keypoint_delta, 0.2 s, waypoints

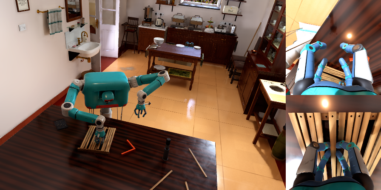R -256 1266 1388, -1 100 -7, -64 5 76, 20, tips 0 -17 122, 16 0 122, 0 16 122, -17 0 122. L 68 1138 1645, 0 100 0, 94 0 -33, 50, tips 0 32 124, 32 0 123, 0 -32 123, -32 0 123. Base. Camera 2069, 4 49 87, 100 -8 0

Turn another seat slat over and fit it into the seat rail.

R500500499490500512510499489t500502500i497500499m498496499r505500498 L500500500504499499496499501t500500500i499500500m500500500r500500500 B499500500
